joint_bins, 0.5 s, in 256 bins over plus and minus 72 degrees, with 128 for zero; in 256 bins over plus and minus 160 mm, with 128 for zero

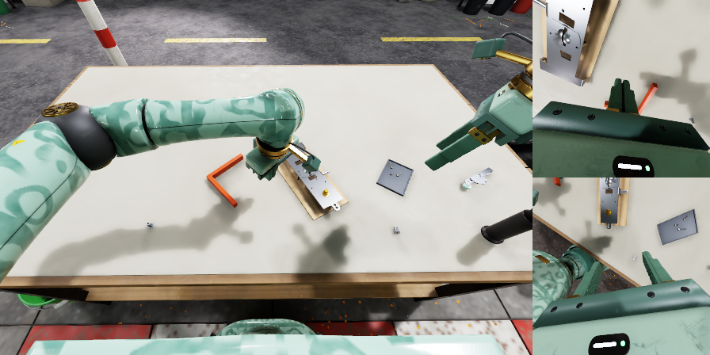R joints 76 75 -49 119 143 -115 39, 418 -313 249, 4 31 -95, 68 -70 -20, 71. L joints 88 9 -89 93 104 -111 -17, 485 -13 101, 15 4 -99, -68 73 -7, 2. Torso joints 264. Base. Camera 170 -1 528, 58 -1 -81, -1 -100 0

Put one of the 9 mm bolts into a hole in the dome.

112 99 129 112 130 138 44 78 126 125 124 147 110 125 95 0 126 128 128 128
